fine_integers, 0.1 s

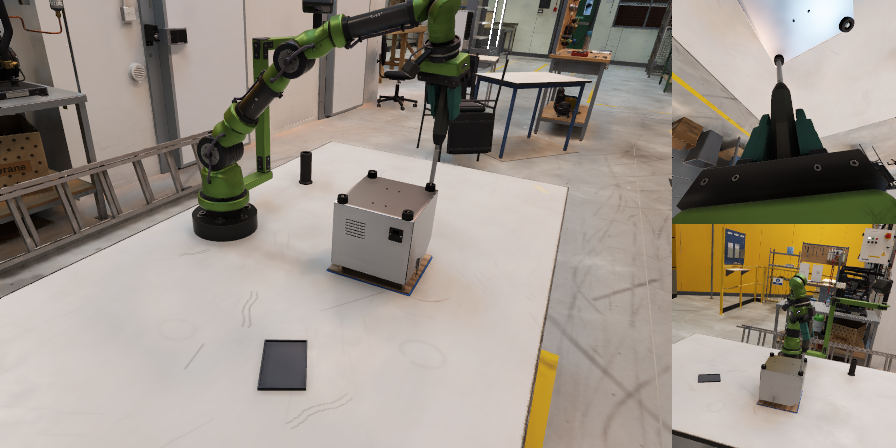R 510 144 362, 9 35 -93, -97 26 0, 33. Camera 752 -830 563, -40 80 -45, 88 47 5
50962,14385,36242,-17272,22466,3241,3338

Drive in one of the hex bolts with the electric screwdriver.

50991,14383,36086,-17275,22481,3258,49
